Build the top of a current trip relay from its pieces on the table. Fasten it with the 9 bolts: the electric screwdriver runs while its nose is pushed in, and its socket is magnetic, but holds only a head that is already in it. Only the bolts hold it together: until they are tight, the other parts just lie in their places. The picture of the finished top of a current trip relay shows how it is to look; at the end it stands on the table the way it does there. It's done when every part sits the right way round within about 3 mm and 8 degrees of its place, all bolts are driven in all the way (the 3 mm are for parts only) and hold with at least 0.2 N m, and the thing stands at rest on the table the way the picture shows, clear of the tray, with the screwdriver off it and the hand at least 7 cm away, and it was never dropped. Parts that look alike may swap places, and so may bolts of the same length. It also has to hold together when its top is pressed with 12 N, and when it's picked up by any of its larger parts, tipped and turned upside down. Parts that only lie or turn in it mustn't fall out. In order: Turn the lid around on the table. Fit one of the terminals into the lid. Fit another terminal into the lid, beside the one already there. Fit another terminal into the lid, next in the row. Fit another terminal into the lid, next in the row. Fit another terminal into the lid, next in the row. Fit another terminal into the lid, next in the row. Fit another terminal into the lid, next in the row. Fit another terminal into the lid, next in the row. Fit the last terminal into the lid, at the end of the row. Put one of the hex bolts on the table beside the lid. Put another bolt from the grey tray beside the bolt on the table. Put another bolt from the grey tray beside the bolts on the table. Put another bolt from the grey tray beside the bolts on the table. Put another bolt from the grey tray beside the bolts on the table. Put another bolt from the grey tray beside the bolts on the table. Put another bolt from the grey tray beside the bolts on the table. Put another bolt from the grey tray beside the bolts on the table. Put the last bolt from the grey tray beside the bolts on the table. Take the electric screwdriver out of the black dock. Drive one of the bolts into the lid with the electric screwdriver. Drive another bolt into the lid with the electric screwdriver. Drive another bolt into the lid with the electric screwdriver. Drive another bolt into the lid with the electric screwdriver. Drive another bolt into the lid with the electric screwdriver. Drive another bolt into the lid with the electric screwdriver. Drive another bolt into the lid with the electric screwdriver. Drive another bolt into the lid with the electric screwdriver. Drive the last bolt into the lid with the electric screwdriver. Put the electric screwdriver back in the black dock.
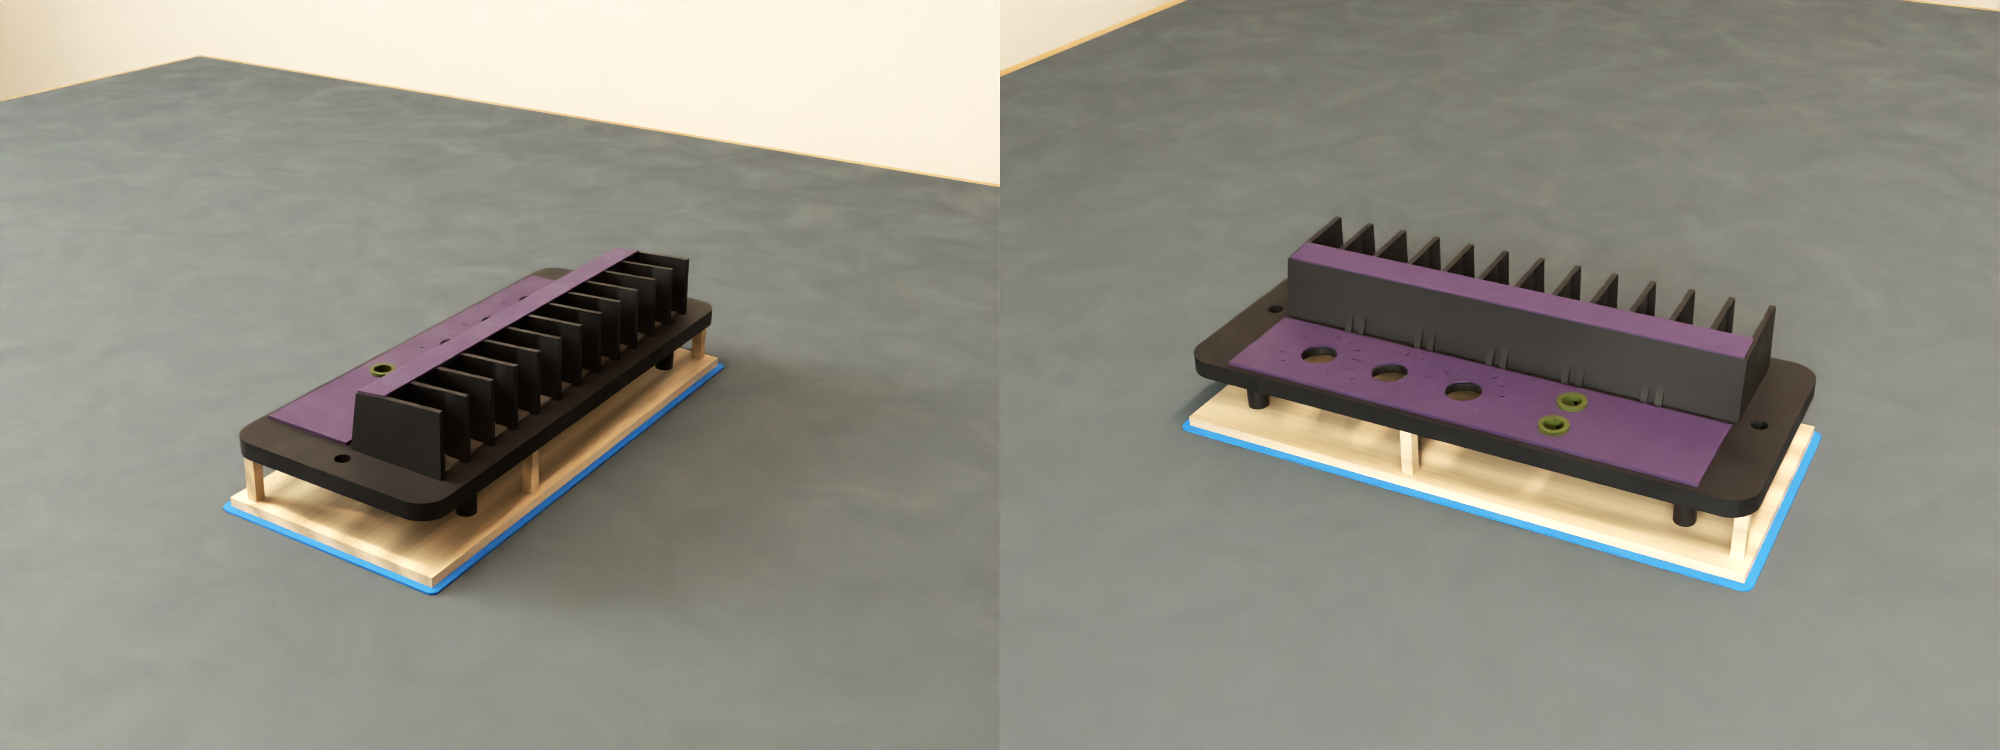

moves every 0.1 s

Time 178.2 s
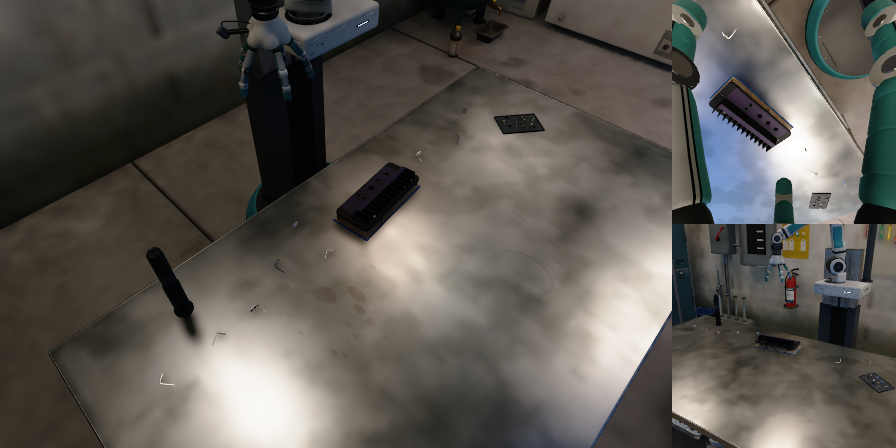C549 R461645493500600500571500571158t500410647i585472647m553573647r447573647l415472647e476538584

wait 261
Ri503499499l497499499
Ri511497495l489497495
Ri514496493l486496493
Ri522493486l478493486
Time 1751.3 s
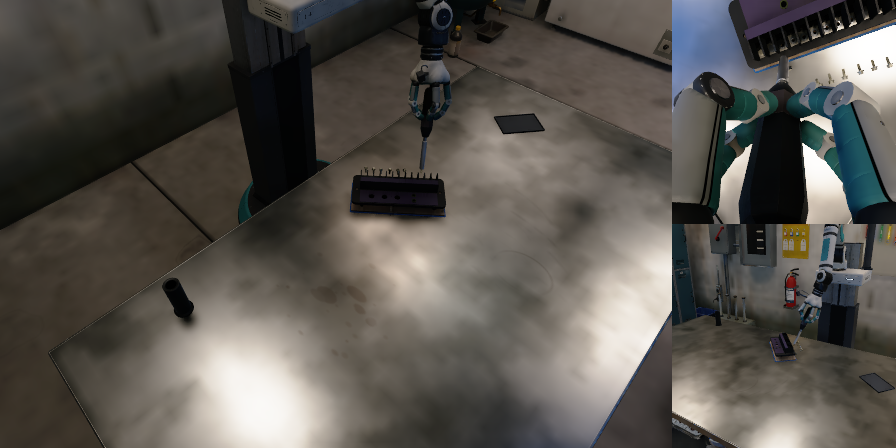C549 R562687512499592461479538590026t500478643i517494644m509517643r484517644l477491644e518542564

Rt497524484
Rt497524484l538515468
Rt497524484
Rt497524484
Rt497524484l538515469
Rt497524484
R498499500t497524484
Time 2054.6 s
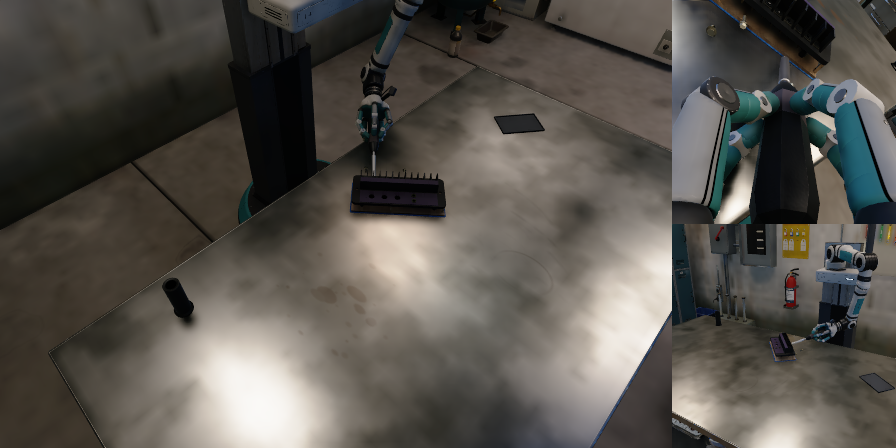C549 R529728540498529404405529511026t500480644i520494644m512517645r487518645l479494645e556611601

Rt499520488i467522469
R498498500t499520488
R498497501
Ri467522468
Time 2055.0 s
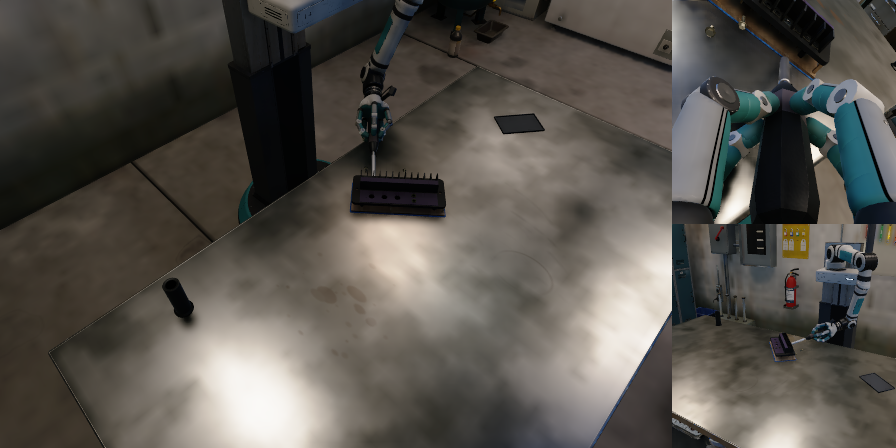C549 R529728540498529404405529511026t500480644i520494645m512517645r487518645l479494645e556611601

R499497502
R499493503502500500500
R500488504506500500500
R500482502512500499500
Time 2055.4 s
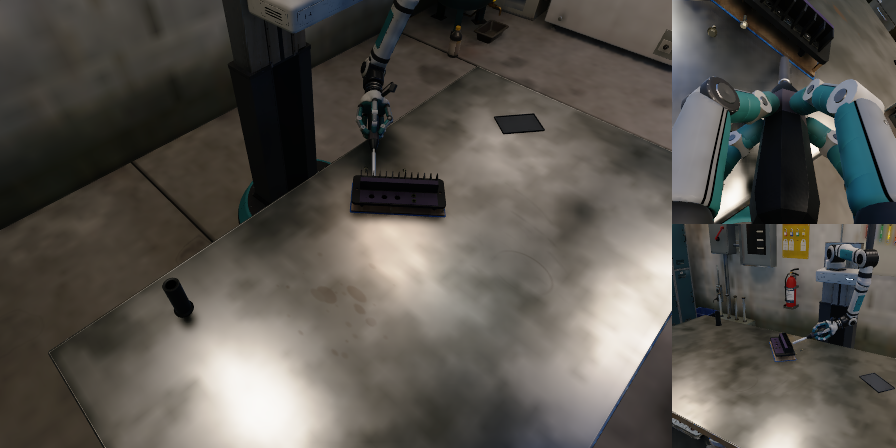C549 R529725541498533406405529512026t500480644i520494645m512517645r487518645l479494645e556607602

R498479500516500499500
R497479498515500499500
R498483499512500500500
R499489500t499520488i467522469
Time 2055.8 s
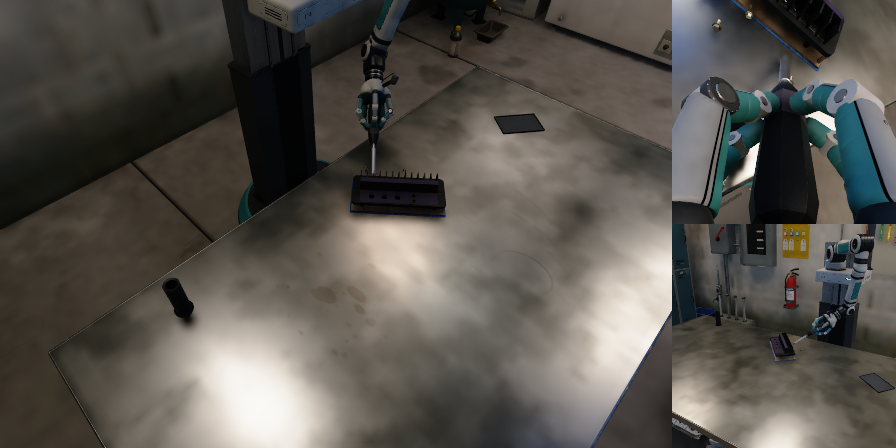C549 R528718541498552415405526518026t500480644i520494644m512517645r487518645l479494645e554587594

hold
hold
Rt499520487
Rt499520487
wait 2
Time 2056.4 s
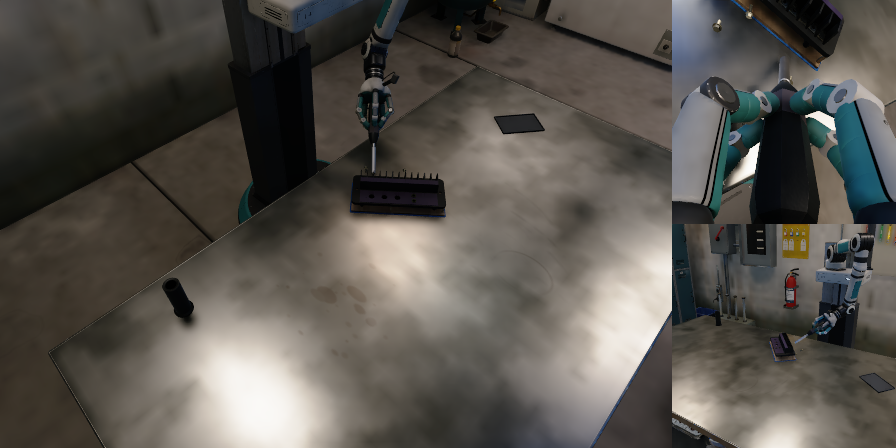C549 R529718541498553415405525518026t500480644i520494645m512517645r487518645l479494645e553585593

Rt499520488
Rt499520488
Rt499520488
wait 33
Rt499520488
Rt499520488
Rt499520488
Rt499520488
Rt499520488
hold
hold
hold
hold
hold
hold
hold
hold
hold
hold
hold
hold
hold
hold
hold
hold
hold
hold
hold
hold
hold
hold
hold
hold
hold
hold
hold
